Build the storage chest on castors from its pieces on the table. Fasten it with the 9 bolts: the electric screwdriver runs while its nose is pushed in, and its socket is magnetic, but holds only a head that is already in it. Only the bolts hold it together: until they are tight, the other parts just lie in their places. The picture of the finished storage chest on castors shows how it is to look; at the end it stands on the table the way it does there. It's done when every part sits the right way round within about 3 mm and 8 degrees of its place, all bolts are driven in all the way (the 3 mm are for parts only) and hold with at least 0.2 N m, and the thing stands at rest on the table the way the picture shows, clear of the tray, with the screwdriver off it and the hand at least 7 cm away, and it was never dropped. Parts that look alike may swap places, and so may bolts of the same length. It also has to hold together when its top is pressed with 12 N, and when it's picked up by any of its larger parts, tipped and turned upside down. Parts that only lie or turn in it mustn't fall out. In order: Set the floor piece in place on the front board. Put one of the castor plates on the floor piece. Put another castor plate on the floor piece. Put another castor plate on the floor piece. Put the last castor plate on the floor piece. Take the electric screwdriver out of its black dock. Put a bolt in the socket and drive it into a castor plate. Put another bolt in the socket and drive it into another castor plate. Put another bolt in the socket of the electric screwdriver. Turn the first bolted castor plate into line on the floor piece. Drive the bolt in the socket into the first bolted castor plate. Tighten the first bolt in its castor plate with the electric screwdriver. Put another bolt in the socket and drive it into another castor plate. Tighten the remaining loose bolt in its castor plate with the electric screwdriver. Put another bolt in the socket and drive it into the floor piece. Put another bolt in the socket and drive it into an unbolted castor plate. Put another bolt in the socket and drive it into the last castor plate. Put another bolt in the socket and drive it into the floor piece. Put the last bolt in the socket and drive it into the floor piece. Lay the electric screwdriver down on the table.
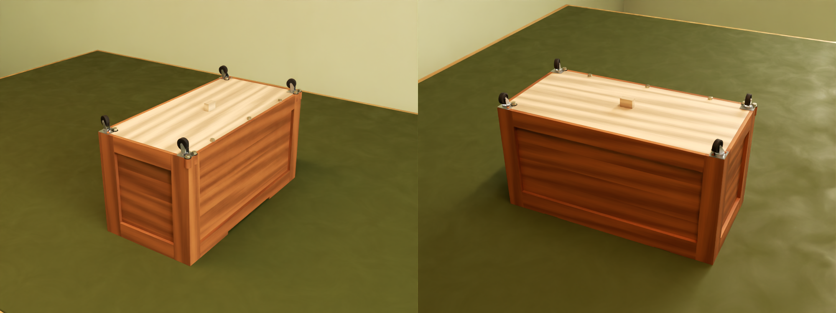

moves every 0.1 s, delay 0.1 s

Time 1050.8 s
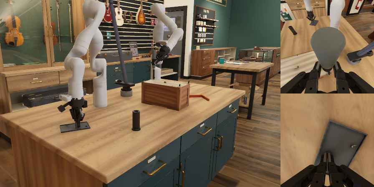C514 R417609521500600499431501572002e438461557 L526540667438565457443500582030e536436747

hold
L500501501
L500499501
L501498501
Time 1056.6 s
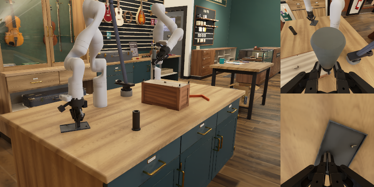C514 R417609521500600499431501572002e438461557 L526540667438565457443500582030e536436748

hold
L498500499
hold
hold
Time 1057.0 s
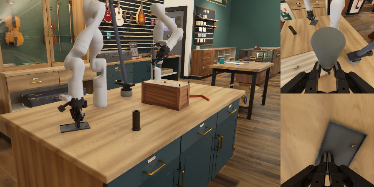C514 R417609521500600499431501572002e438461557 L525540667438566457443499582030e536436748

hold
hold
hold
hold
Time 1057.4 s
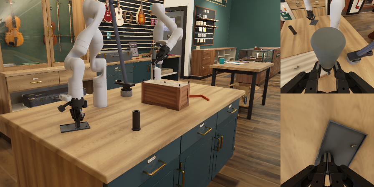C514 R417609521500600499431501572002e438461557 L525540667438566457443499582030e536436748

hold
hold
hold
hold
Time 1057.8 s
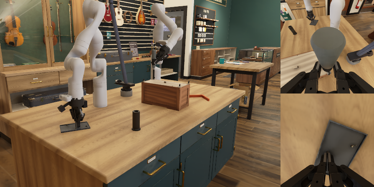C514 R417609521500600499431501572002e438461557 L525540667438566457443499582030e536436748

hold
hold
hold
hold
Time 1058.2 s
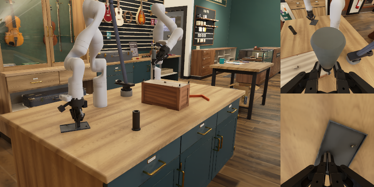C514 R417609521500600499431501572002e438461557 L525540667438566457443499582030e536436748

hold
hold
hold
hold
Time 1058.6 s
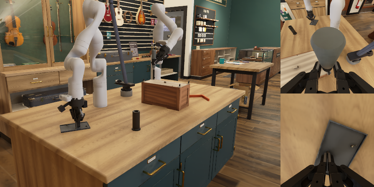C514 R417609521500600499431501572002e438461557 L525540667438566457443499582030e536436748

hold
hold
hold
hold
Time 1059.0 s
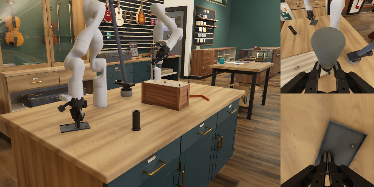C514 R417609521500600499431501572002e438461557 L525540667438566457443499582030e536436748

hold
L499501500
hold
hold
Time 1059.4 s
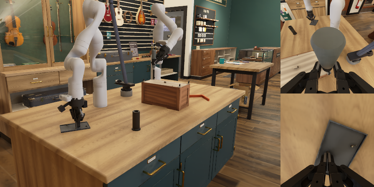C514 R417609521500600499431501572002e438461557 L525540667438566457443500582030e536436748

L498500500
hold
L497500500
hold
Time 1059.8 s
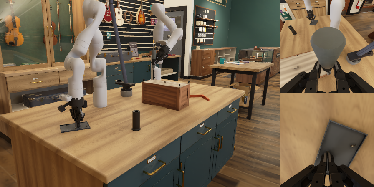C514 R417609521500600499431501572002e438461557 L525540667438566457443500582030e536436749

hold
hold
hold
hold
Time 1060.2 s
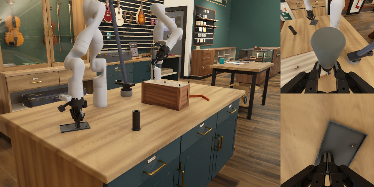C514 R417609521500600499431501572002e438461557 L525540667439566457442500582030e536436749

hold
hold
hold
hold
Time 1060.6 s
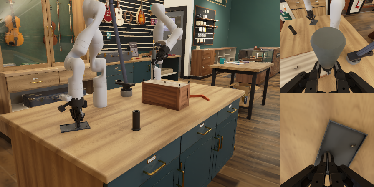C514 R417609521500600499431501572002e438461557 L525540667439566457443500582030e536436749

hold
hold
hold
hold
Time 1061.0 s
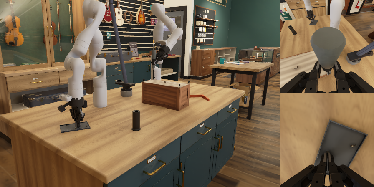C514 R417609521500600499431501572002e438461557 L525540667439566457443500582030e536436749

hold
hold
hold
hold
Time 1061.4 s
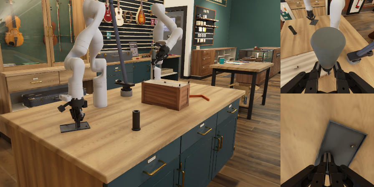C514 R417609521500600499431501572002e438461557 L525540667439566457443500582030e536436749

hold
hold
hold
hold
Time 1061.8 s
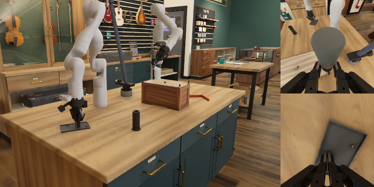C514 R417609521500600499431501572002e438461557 L525540667439566457443500582030e536436749

hold
hold
hold
hold
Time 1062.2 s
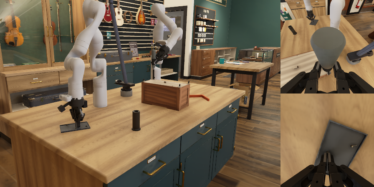C514 R417609521500600499431501572002e438461557 L525540667439566457443500582030e536436749

L500501499
L501501499
L501502499
hold
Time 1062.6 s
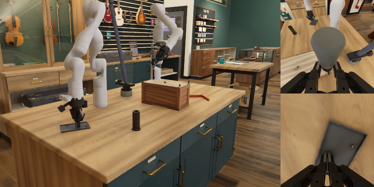C514 R417609521500600499431501572002e438461557 L525540667438566457443500582030e536436748

L499502500
hold
hold
hold
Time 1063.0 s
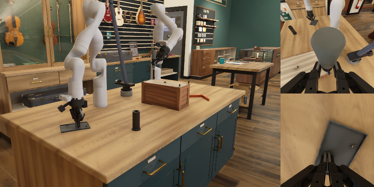C514 R417609521500600499431501572002e438461557 L525540667438566457443500582030e536436748

L499502499
L499502500
hold
L500502500
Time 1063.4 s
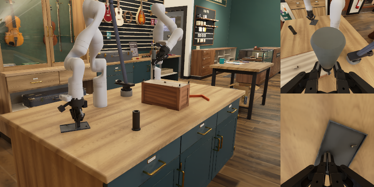C514 R417609521500600499431501572002e438461557 L525541667438566457443500582030e536436748

hold
hold
L499502500
L499503500
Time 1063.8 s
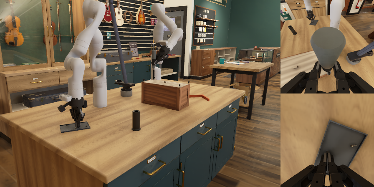C514 R417609521500600499431501572002e438461557 L525541667438566457443499582030e536436747

hold
hold
hold
hold
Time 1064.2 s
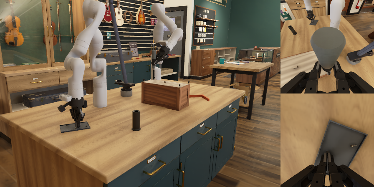C514 R417609521500600499431501572002e438461557 L525541667438566457443500582030e536436747

hold
hold
hold
hold
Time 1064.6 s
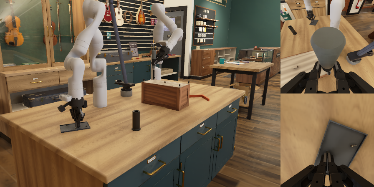C514 R417609521500600499431501572002e438461557 L525541667438566457443500582030e536436747

hold
hold
hold
L500502500
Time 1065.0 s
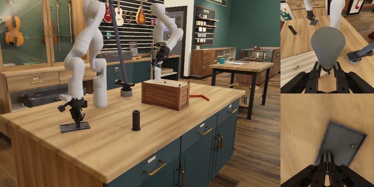C514 R417609521500600499431501572002e438461557 L525541667438566457443500582030e536436747

hold
hold
hold
L500501500
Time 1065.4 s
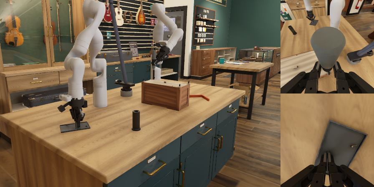C514 R417609521500600499431501572002e438461557 L525541667438565457443499582030e536436746

L500500500
L499500500
L499500500
hold
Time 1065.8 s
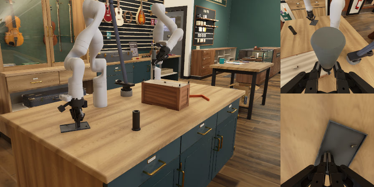C514 R417609521500600499431501572002e438461557 L525541667438566457443500582030e536436747

hold
hold
hold
hold
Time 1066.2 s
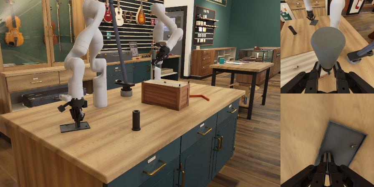C514 R417609521500600499431501572002e438461557 L525541667438566457443500582030e536436747

hold
hold
hold
hold
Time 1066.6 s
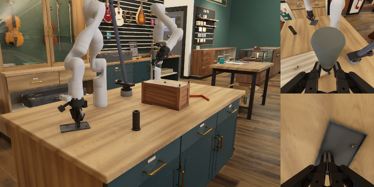C514 R417609521500600499431501572002e438461557 L525541667438566457443500582030e536436747

hold
hold
hold
hold
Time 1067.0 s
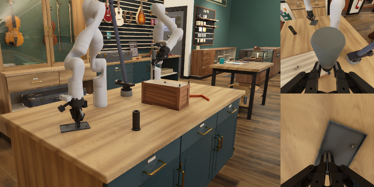C514 R417609521500600499431501572002e438461557 L525541667438566457443500582030e536436747

hold
hold
hold
hold
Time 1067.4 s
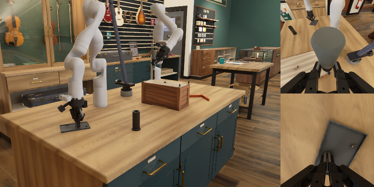C514 R417609521500600499431501572002e438461557 L525541667438566457443500582030e536436747

hold
hold
hold
hold
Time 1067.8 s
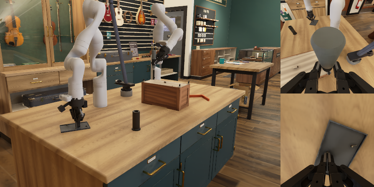C514 R417609521500600499431501572002e438461557 L525541667438566457443500582030e536436747

hold
hold
hold
hold
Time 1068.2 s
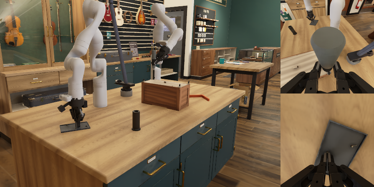C514 R417609521500600499431501572002e438461557 L525541667438566457443500582030e536436747

hold
L500502499
hold
L500502499
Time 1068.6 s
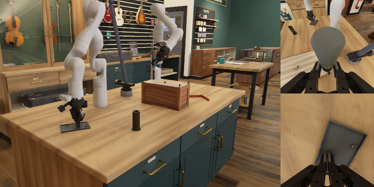C514 R417609521500600499431501572002e438461557 L525541667438566457443499582030e536436747

L499502500
hold
L500502500
hold
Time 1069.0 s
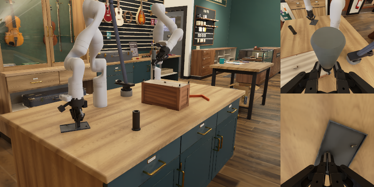C514 R417609521500600499431501572002e438461557 L525541667438566457443499582030e536436747

hold
L499502500
hold
hold
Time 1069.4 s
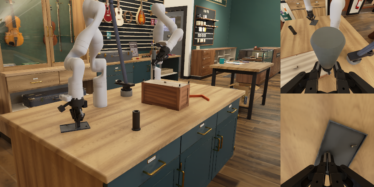C514 R417609521500600499431501572002e438461557 L525541667438566457443500582030e536436746

L500503500
L500503500
hold
hold
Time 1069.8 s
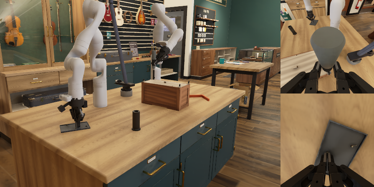C514 R417609521500600499431501572002e438461557 L525541667438565457443499582030e536436746

hold
hold
hold
hold
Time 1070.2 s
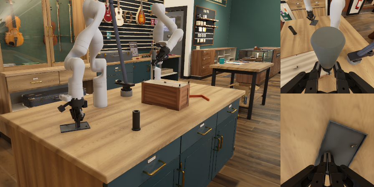C514 R417609521500600499431501572002e438461557 L525541667438565457443500582030e536436746

L500503500
hold
hold
hold
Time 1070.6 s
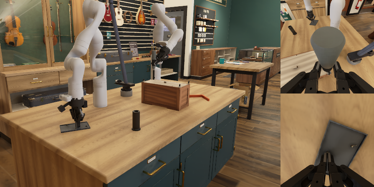C514 R417609521500600499431501572002e438461557 L525542667438565457443500582030e536436745

hold
hold
hold
L500503500
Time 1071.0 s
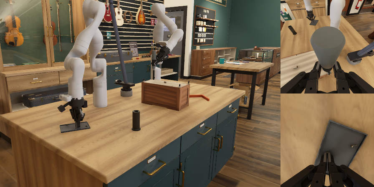C514 R417609521500600499431501572002e438461557 L525542667438565457443500582030e536436745

hold
hold
hold
L500503499
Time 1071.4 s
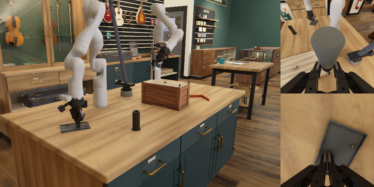C514 R417609521500600499431501572002e438461557 L526542666438565457442499582030e536436745

hold
hold
L500503500
hold
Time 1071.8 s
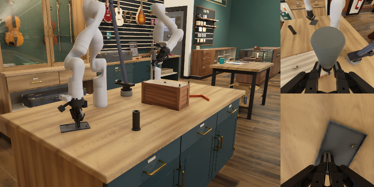C514 R417609521500600499431501572002e438461557 L526542666438565457443499582030e536436744

hold
hold
L500502500
L500501499
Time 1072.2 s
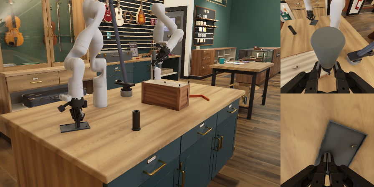C514 R417609521500600499431501572002e438461557 L526542666438565457443499582030e536436745

L500500499
L500500500
L500500500
hold
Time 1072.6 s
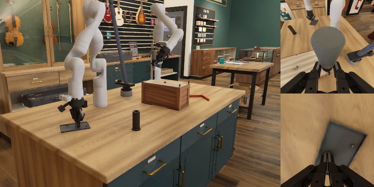C514 R417609521500600499431501572002e438461557 L525541666438565457443499582030e536436745

hold
hold
L501501500
hold
hold
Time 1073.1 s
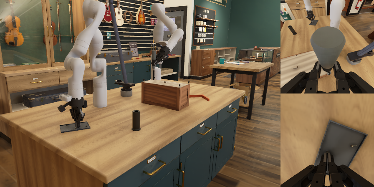C514 R417609521500600499431501572002e438461557 L525541666438565457443499582030e536436745

hold
hold
hold
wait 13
R501500501 L501501498501500500500
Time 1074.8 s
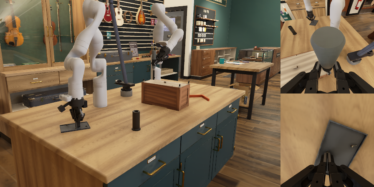C514 R417609521500600499431501572002e438461557 L526541666437565457443499582030e536436745

R501494501 L502500494505500501500
R502486502501498500500 L503500490508500503500
R506478503502494499500 L505500487511500505500
R511477506504489497500 L506501485514500506500e498508452
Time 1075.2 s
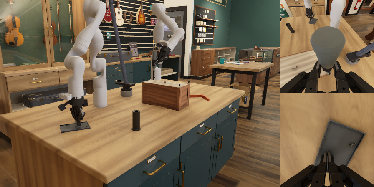C514 R418605522500600499430501571002e439458560 L527541664435567463443490582030e536437735

R513481507505486496500 L506502484515500506500
R514486509506484495500 L506503485515500507500
R515490510506482494500 L506504486514500507500
R516491510506482494500 L505502489512500506500
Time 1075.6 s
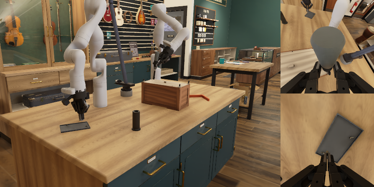C514 R424598525506600507416501554002e437455564 L529543657429567478445468577030e537443714

R518492510506482493500 L502494494
R519492509505483493500 L500484498502499501500
R517492510505483493500 L500473495499498499500
R516492511504483492500 L498467488498498498500
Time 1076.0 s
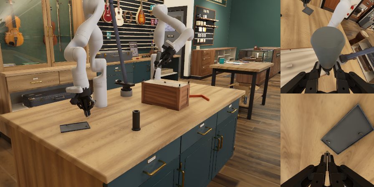C514 R431594530512598516405506531002e435455565 L530539655427566483446459573030e537443713

R516492510504483491500 L493469473496496496500
R516492509504483491500 L489475460494494495500
R516491509504483491500 L487480453493492495500
R516492511504484490500 L488482452492491495500
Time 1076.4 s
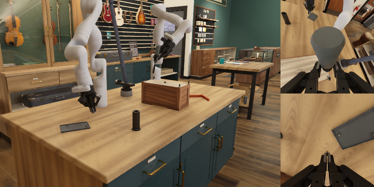C514 R438591534518595526402517507002e432455564 L527528642433569475439467572030e533441719

R516492510503484490500 L487483451492491494500e487499504
R516492511503484490500 L488482449492491494500
R516492511502484489500 L489483449492492495500
R515492511502485489500 L490483448491492495500
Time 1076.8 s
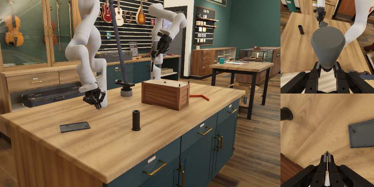C514 R445587539524591534406530485002e429455563 L522521621442571460428479567030e528441719

R516493511502485489500 L489484448491491495500
R516493510502485488500 L488485449491491496500
R516493510502485488500 L490485453491492496500
R517492509502485487500 L492487458492492496500
